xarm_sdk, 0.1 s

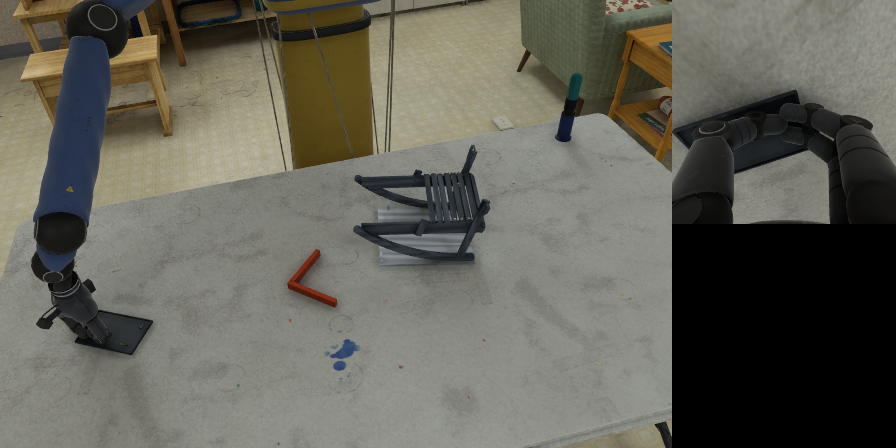R 800 -743 4, -14 -7 -99, -73 -67 15, 0, tips 0 -8 157, 15 5 159, -15 6 159. Base. Camera 1745 -294 1038, -74 11 -66, 21 98 -7
arm.set_servo_cartesian([799.6, -742.7, 4.4, 171.3, 2.5, -47.9])
arm.set_gripper_position(0)
arm.move_thumb(0.0, -7.6, 156.7)
arm.move_index(15.2, 4.8, 158.6)
arm.move_middle(-15.2, 6.1, 159.3)
base.move(0.0, 0.0, 0.0)

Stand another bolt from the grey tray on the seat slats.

arm.set_servo_cartesian([797.7, -742.3, 6.6, 171.1, 2.6, -47.9])
arm.move_thumb(0.0, -6.6, 156.7)
arm.move_index(15.2, 4.2, 158.4)
arm.move_middle(-15.2, 5.3, 158.3)
